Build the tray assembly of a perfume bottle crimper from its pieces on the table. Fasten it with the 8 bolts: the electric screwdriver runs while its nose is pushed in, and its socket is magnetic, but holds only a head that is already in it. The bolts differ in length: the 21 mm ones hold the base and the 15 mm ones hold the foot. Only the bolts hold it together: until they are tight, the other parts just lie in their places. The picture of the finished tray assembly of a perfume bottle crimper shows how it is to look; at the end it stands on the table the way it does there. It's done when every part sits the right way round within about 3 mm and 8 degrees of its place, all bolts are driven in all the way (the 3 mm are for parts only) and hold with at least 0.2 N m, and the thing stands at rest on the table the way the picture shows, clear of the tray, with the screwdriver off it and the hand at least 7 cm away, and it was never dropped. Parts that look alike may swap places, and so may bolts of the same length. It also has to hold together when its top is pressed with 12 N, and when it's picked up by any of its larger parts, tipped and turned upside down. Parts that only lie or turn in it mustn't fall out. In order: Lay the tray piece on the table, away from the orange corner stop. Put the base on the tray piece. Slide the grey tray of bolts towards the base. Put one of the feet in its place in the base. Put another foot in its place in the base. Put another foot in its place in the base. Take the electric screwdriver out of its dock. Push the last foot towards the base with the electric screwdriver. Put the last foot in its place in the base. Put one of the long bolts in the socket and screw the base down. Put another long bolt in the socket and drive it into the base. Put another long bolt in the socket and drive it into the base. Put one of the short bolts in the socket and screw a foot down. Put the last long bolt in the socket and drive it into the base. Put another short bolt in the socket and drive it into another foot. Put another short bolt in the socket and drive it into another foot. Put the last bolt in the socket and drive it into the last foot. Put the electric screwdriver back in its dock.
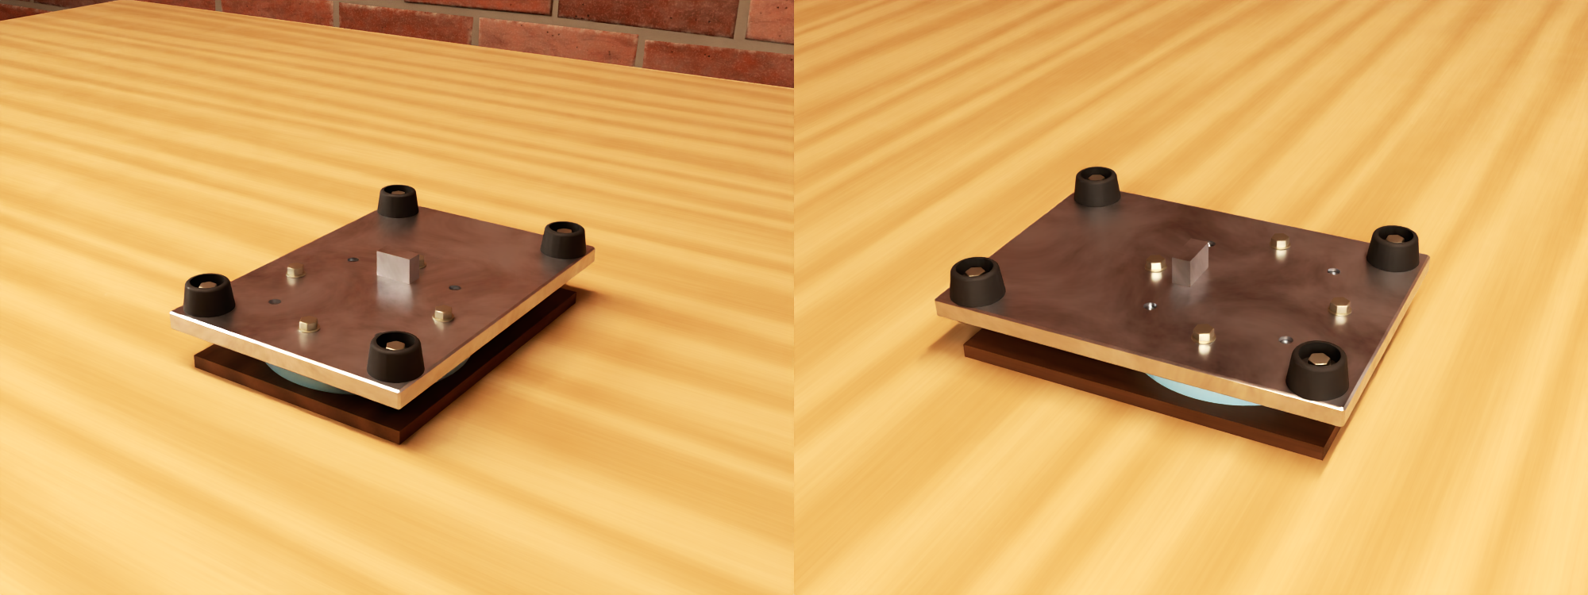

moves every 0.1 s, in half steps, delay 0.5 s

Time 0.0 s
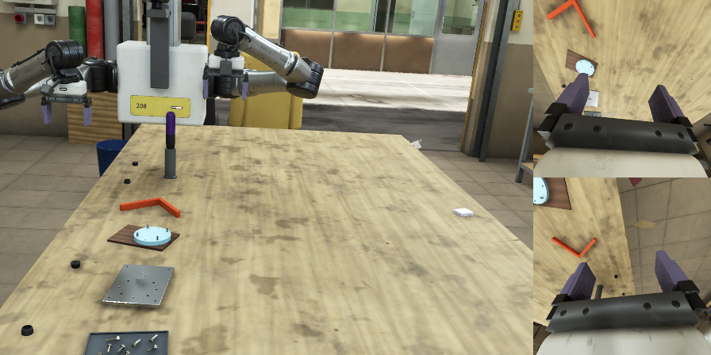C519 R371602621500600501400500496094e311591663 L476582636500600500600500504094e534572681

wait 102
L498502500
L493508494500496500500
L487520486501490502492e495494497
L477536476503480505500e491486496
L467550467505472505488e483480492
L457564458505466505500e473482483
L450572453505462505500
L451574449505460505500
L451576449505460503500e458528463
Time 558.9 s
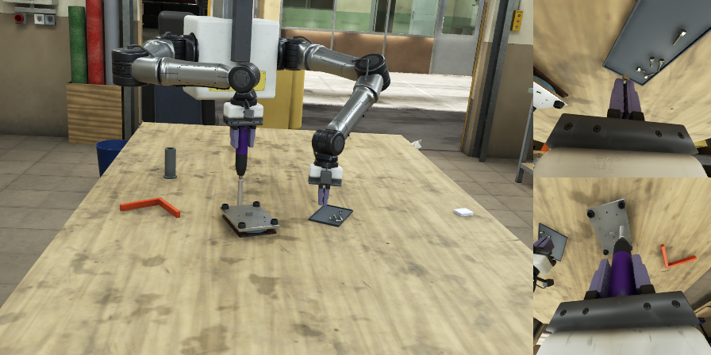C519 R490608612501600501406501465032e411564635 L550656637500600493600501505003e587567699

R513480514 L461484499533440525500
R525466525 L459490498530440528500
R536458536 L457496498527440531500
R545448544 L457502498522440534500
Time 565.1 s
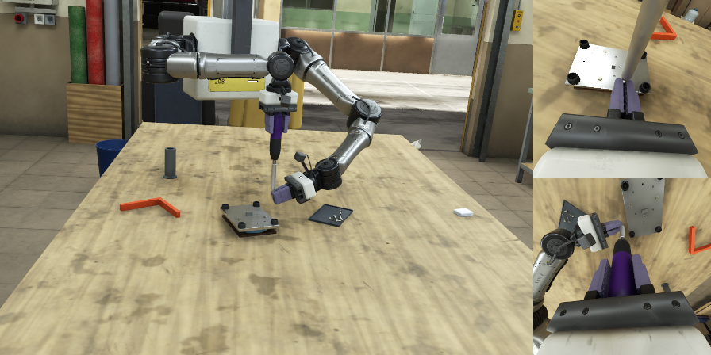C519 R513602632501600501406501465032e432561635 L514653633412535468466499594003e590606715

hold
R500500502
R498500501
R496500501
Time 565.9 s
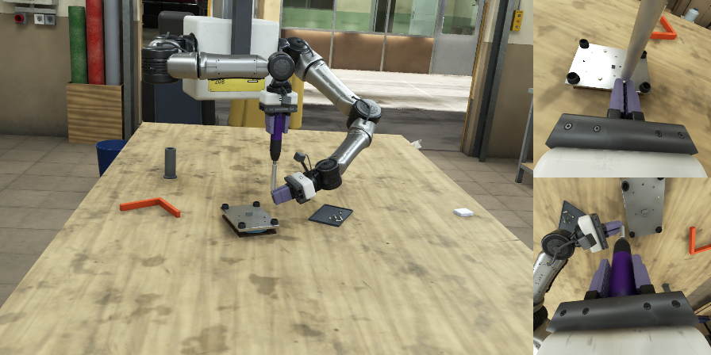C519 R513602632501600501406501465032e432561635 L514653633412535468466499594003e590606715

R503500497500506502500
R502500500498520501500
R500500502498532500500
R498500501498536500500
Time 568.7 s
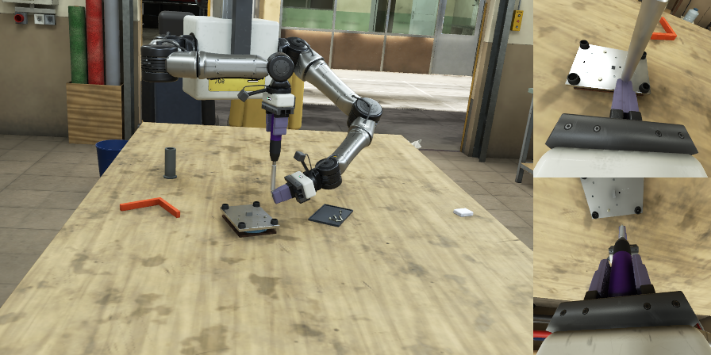C519 R513603633501600500461501592032e432560635 L514653633412535468465499594000e590605715

hold
hold
hold
hold
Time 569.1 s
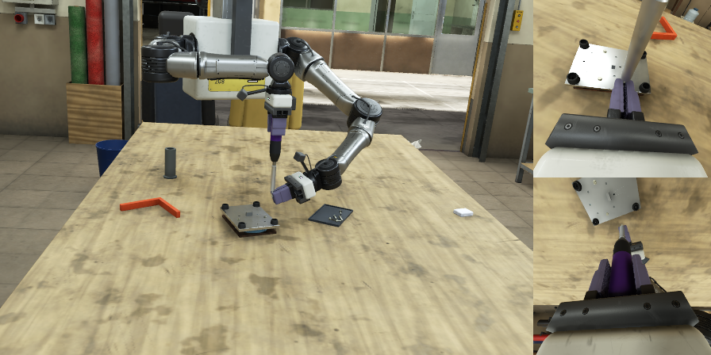C519 R513603633501600500475500597032e432560635 L514653633412535468466499594003e590605715

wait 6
R500502498 L500500500500500500514
L500500500500500500510
R500502500
hold
hold
hold
hold
hold
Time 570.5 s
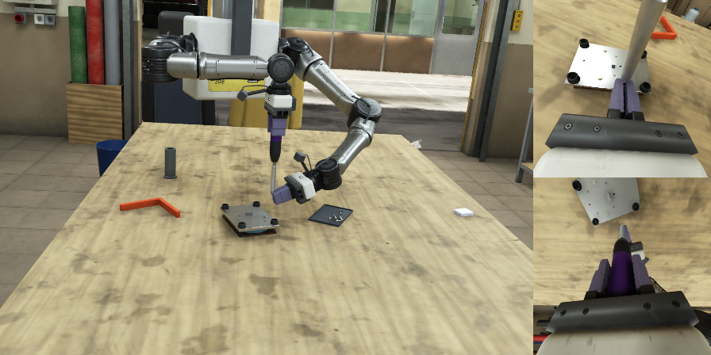C519 R513603633501600500475500597032e432561635 L514653633412535468466499594009e590605715

hold
R497496497500492500500
R491496496500480500500
R482494491500458500500
R474494489500438500500
R470500488500426500500
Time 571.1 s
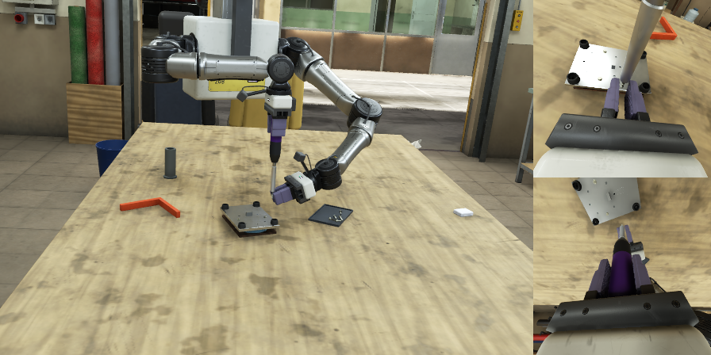C519 R513604633501600500475501597032e432561635 L514653633412535468466499594013e590605715

R470508488500420500500
R470514488500418500500
R472514489500416500500
R470514486500416500500
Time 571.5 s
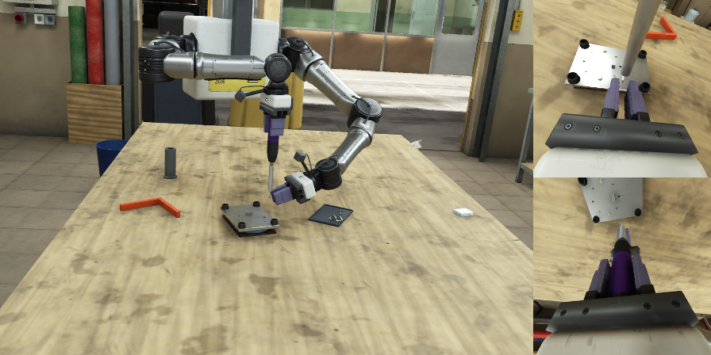C519 R510603631501600500448501586032e428561634 L514653633412535468466499594013e590605715

R472514487500418500500
R472514489500420500500
R474512489500424500500
R480510491500440502500
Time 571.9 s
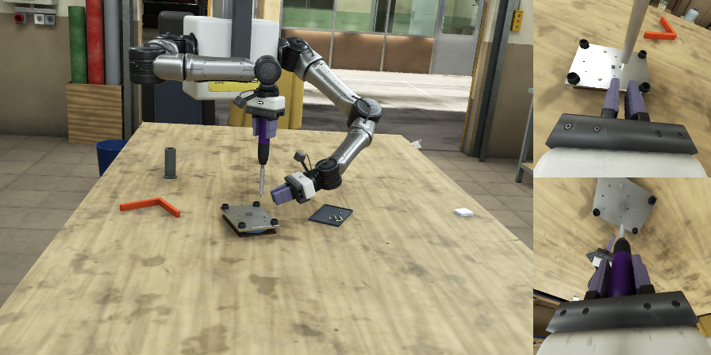C519 R503606629502600500409501541032e422563634 L514653633412535468466499594013e590605715

R487506495500460502500
R493502496500480500500
hold
R500498500500498500500
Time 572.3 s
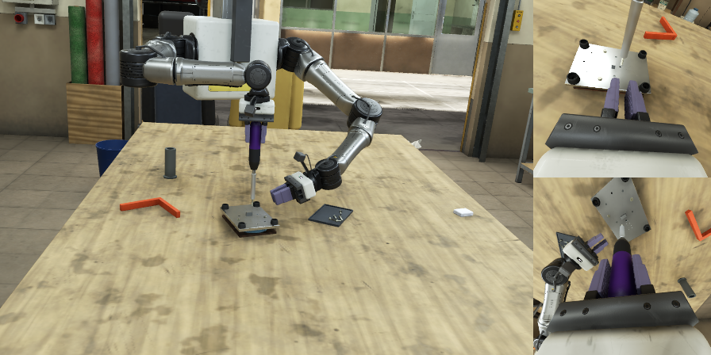C519 R497609626502600501401502484032e416565634 L514653633412535468466499594013e590605715

hold
hold
hold
hold
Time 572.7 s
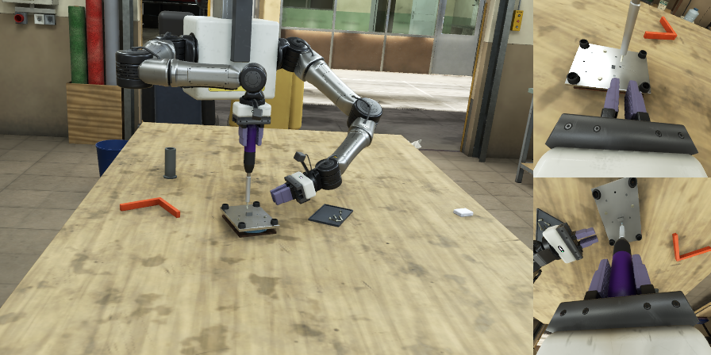C519 R495610625501600501406501466032e414565635 L514653633412535468466499594013e590605715

hold
hold
hold
hold
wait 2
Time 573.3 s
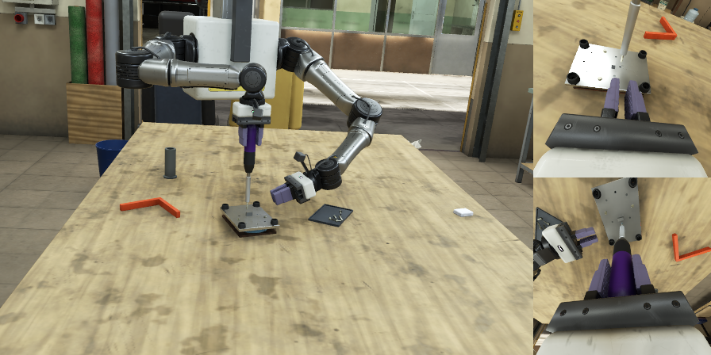C519 R495610625501600501406501465032e414565635 L514653633412535468466499594013e590605715

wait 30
R500500500
R500504500
R500508498
R500510498
R500510498
R500508500
R500508500
R500508500
R500510500
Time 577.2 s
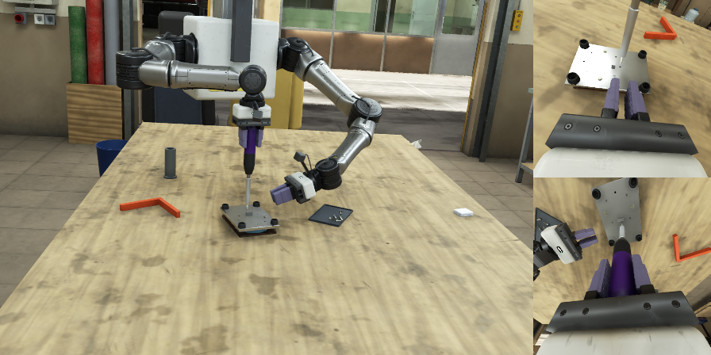C519 R495612625501600501406501465032e414566635 L514653633412535468466499594013e590605715

R500510500
R500514500
R498516500 L500500500
R500496500
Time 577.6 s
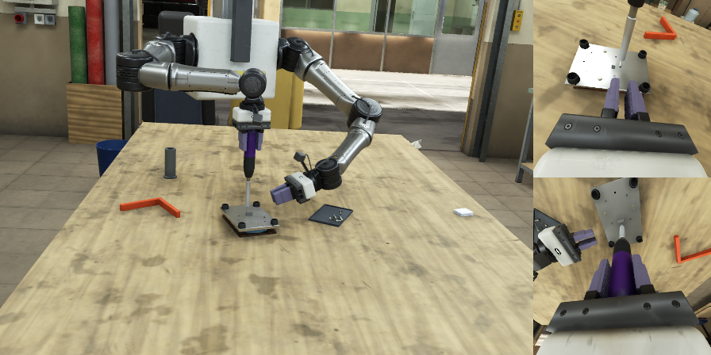C519 R495614625501600500406501465032e414567635 L514653633412535468466499594013e590605715

R500482500500500500500
hold
L500500500
hold
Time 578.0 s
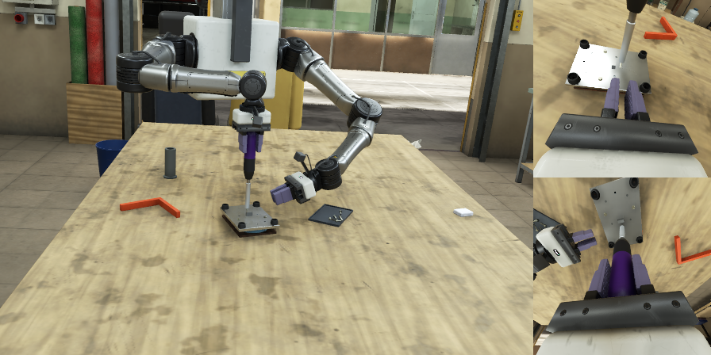C519 R495617625501600501406501465032e414569635 L514653633412535468466499594013e590605715

hold
hold
hold
hold
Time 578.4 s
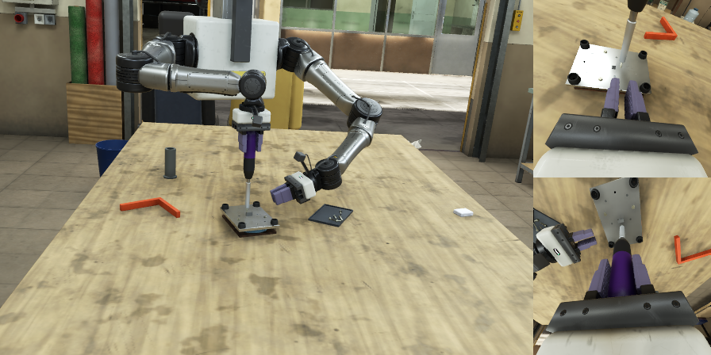C519 R495615625501600501406501465032e414568635 L514653633412535468466499594013e590605715

hold
R502498500
hold
R500498502
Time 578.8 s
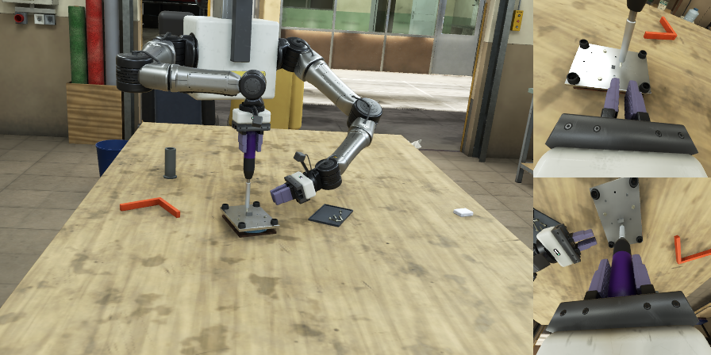C519 R495615625501600501406501465032e414568635 L514653633412535468466499594013e590605715

R496498499
hold
R497500497
R499500498
R501498496
R503498497
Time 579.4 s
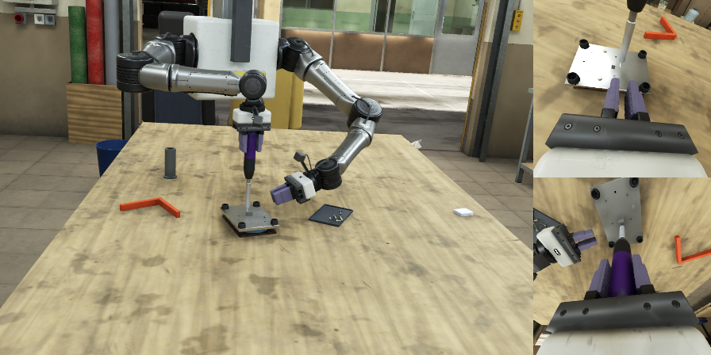C519 R496615625501600501406501465032e414568635 L514653633412535468466499594013e590605715

R502498499
R502498500
R501498502
R501498502
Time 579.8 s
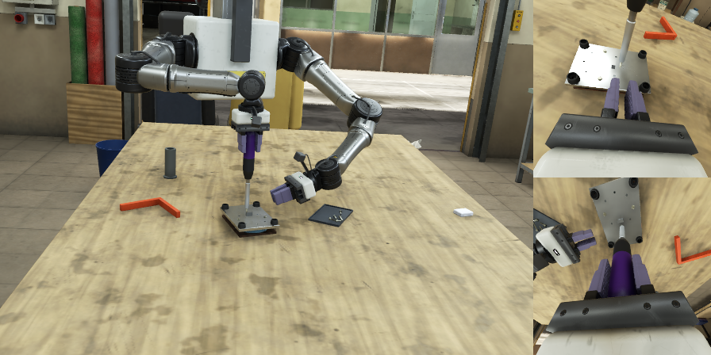C519 R495615625501600501406502465032e414568635 L514653633412535468466499594013e590605715

R500498502
R498498501
R496498501
R496498499
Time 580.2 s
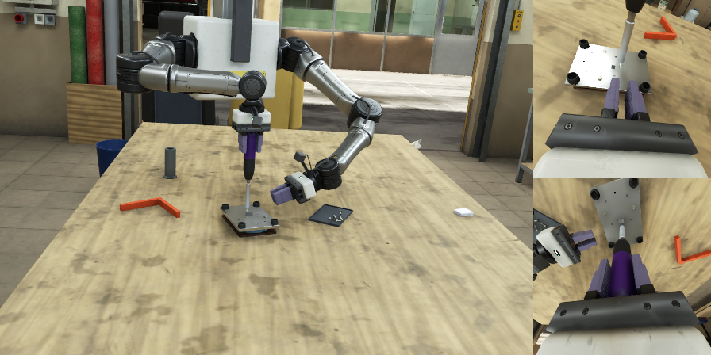C519 R496615625501600501406501465032e415568635 L514653633412535468466499594013e590605715

R497498497
R499498496
R501498494
R503498497
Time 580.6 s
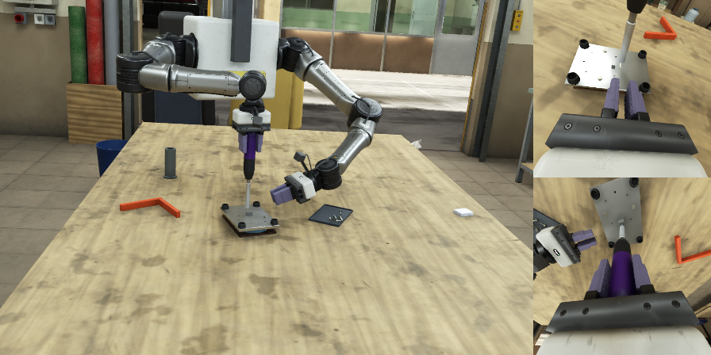C519 R495615625501600501406501465032e414568635 L514653633412535468466499594013e590605715

R504498499
R504500501
R502502500
R498504501
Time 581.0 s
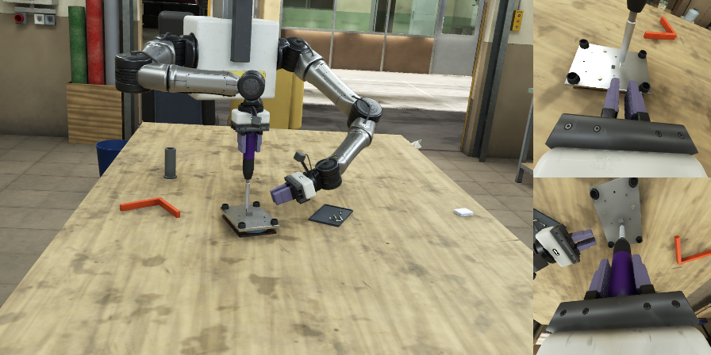C519 R495615625501600501406502465032e414568635 L514653633412535468466499594013e590605715

R498506501
R498508500
R500506500
R500504500
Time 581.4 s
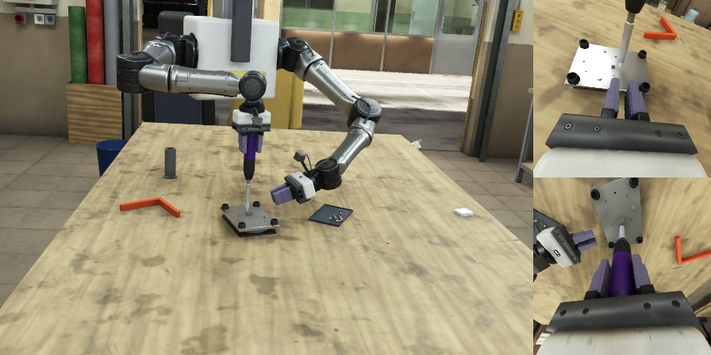C519 R496615625501600501406501465032e415568635 L514653633412535468466499594013e590605715

hold
hold
hold
hold
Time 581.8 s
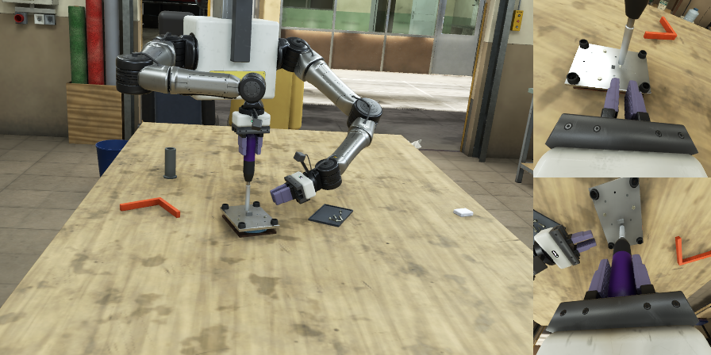C519 R495617625501600501406501465032e414569635 L514653633412535468466499594013e590605715

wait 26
L499500498500500500503
R500500500 L493500494501500496500
R500502498 L483500485504500491495
R500506498 L467502473507500481500
R498508500 L457504465509500473493
R498508500 L464516470508500477500
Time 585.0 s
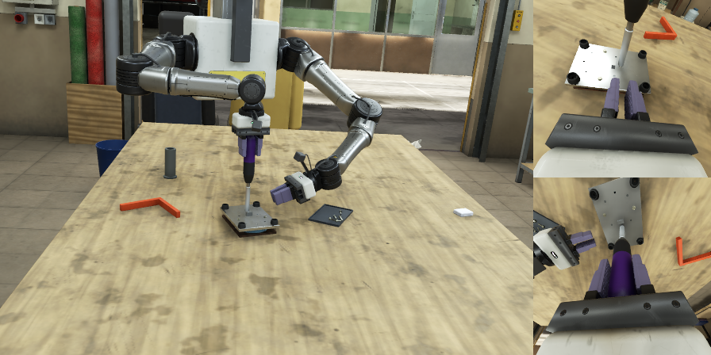C519 R495618625501600501406501465032e414569635 L514653633412535468466499594013e590605715

R498510500 L480528483506500485497
L493532496
R500510502 L498522500
R500510502 L500516500
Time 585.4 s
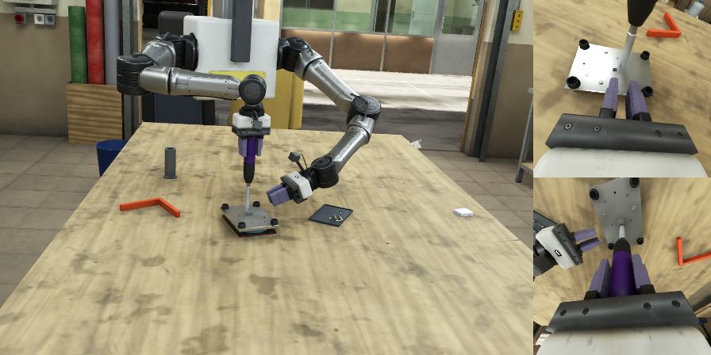C519 R496618625501600501406501465032e415569635 L509653629416544470466499594012e585598706

L500510500
R498510500
hold
R498512501
